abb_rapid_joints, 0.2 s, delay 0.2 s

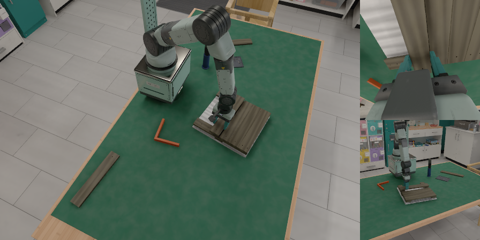R joints 25 47 9 122 -30 14 -68, 374 -144 74, -1 0 -100, 98 -19 -1, 51. Camera 463 -848 1108, -23 51 -83, 91 41 0
MoveAbsJ [24.7,46.6,9.2,122.0,-29.8,13.9,-68.1], vmax, fine, tool0;
g_MoveTo 50.7;

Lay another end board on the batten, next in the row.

MoveAbsJ [22.5,48.9,7.8,121.4,-30.1,11.9,-66.8], vmax, fine, tool0;
g_MoveTo 41.0;
